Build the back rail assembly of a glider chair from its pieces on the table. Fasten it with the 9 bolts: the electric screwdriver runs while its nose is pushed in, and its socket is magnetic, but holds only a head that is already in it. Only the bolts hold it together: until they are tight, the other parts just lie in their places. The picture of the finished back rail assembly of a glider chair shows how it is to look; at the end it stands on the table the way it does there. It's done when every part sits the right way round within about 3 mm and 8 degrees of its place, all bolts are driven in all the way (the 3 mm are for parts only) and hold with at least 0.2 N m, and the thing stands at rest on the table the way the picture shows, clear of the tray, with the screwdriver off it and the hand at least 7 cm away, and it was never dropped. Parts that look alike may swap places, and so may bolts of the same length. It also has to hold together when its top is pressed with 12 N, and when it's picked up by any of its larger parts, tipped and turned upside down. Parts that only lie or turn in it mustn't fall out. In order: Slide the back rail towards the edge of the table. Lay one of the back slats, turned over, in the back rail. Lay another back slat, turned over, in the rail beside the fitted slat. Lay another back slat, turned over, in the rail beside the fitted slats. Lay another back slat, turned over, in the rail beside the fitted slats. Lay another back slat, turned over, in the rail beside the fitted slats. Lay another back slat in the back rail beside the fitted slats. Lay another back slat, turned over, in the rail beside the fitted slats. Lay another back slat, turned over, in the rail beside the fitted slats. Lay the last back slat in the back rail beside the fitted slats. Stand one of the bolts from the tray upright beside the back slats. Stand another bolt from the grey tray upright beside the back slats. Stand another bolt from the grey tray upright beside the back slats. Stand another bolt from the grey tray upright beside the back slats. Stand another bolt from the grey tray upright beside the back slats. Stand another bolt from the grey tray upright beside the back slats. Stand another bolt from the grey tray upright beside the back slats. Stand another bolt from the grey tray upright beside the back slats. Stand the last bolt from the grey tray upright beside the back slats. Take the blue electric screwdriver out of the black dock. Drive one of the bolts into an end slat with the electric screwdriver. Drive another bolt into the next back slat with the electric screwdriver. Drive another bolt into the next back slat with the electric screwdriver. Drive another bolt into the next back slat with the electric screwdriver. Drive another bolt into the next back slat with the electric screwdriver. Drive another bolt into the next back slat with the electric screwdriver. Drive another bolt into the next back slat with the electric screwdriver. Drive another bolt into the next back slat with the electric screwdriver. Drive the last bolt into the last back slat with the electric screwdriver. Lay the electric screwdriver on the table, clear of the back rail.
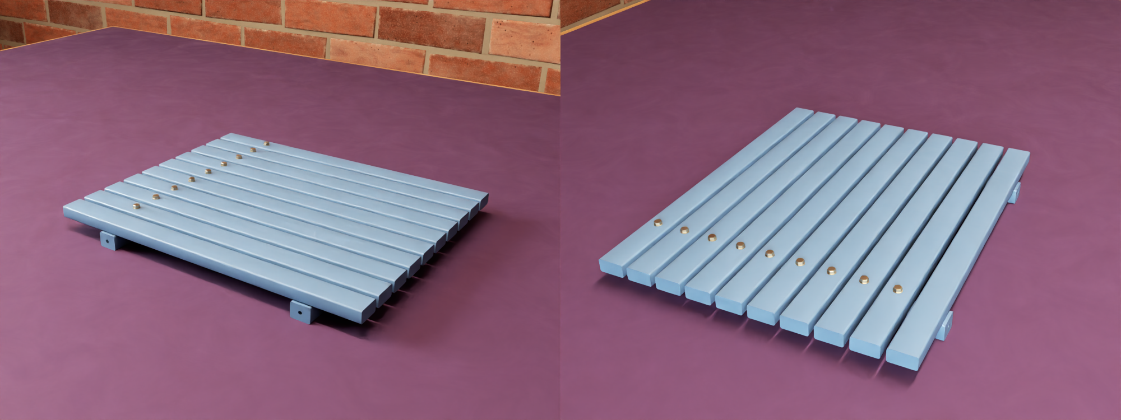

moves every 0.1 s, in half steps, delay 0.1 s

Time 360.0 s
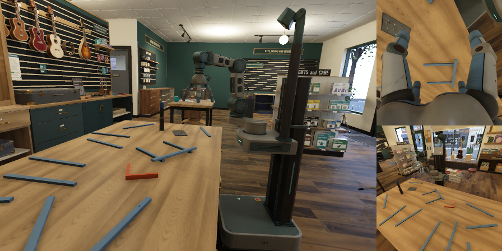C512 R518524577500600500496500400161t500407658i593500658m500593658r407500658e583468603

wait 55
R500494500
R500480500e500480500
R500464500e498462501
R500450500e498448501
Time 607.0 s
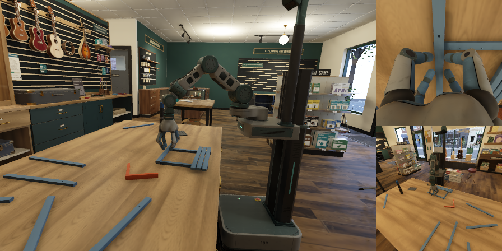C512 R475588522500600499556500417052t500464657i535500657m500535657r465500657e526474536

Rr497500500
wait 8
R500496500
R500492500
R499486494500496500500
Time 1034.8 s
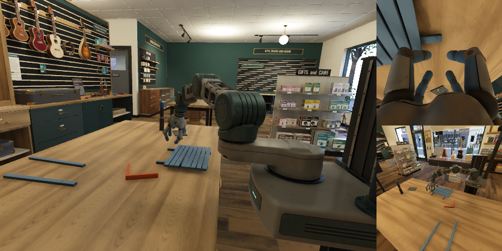C512 R481581542479593531447462576056t500462658i537500658m500537658r462500657e518501456

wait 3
R500500496
R500498489497500499500
R499496478495500498500
R499492463493500494500
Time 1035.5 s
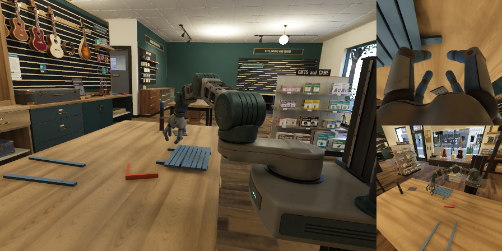C512 R481580539480593530447464577056t500462658i537500658m500537658r462500657e518500455

R501490447490500493500
R500486432488498492500
R502486425484500489500
R500484421484500489500e485476456
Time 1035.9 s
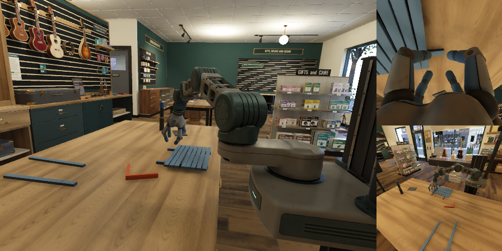C512 R481578526485596522445473579056t500462658i537500658m500537658r462500657e516494448

R498486418484500488500
R500488417485500487500
R501492419484500488500
R500488421484500489500
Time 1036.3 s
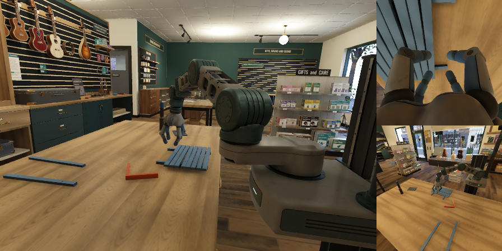C512 R481575508493599511443487581056t500462658i537500658m500537658r462500657e513488438

R500486426484500489500
R500490436487500490500
R502492451490500491500
R502494466493500494500
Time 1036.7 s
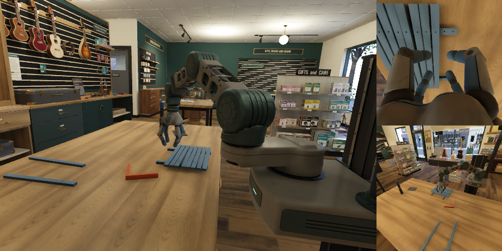C512 R482573494499600503443497582056t500462658i537500658m500537658r462500657e512484432

R500496480495500498500
hold
hold
hold
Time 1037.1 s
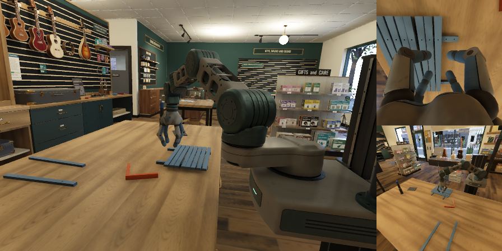C512 R482572492500600500443500582056t500462658i537500658m500537658r462500657e511483431

hold
R500500500
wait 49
R497500499500502500500
R490500491501506502500
R477500482500512504500
R458500469501520508500
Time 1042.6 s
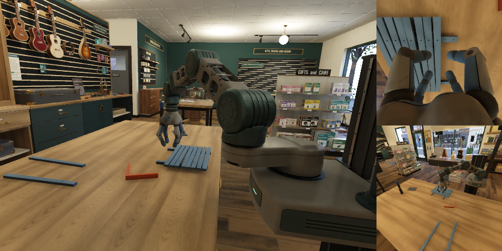C512 R480572490499600501445499584056t500462658i537500658m500537658r462500657e511483429

R441500456501528513500
R426500443499536518500
R420500437498540521500
R415502437498542521500
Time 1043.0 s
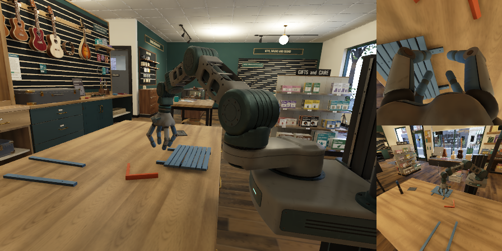C512 R466572480489599502466494594056t500462658i537500658m500537658r462500657e509481422

R414506435496542521500
R415506437495542522500
R415504437492540521500
R414504435490540522500e484508463
